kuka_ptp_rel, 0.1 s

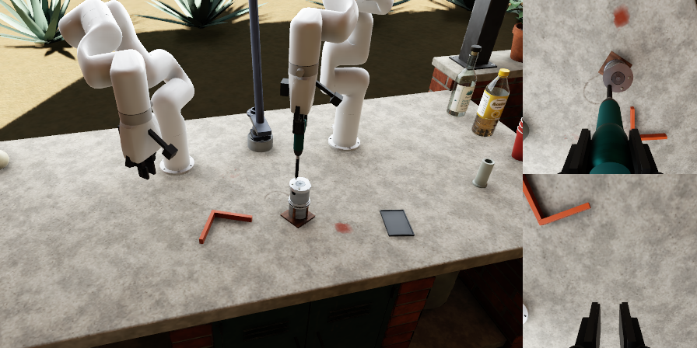R joints 56 -37 -54 127 -30 78 -32, 431 -411 270, 0 0 -100, 72 -69 0, 17. L joints 11 -4 31 104 1 79 103, 401 15 332, 2 0 -100, 88 -48 1, 34. Camera 1367 -335 930, -77 19 -61, 24 97 0

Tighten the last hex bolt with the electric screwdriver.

L: PTP_REL {A1 0.02, A2 0.00, A3 0.02, A4 0.27, A5 0.00, A6 -0.27, A7 0.04}
L: GRIP(0.2)
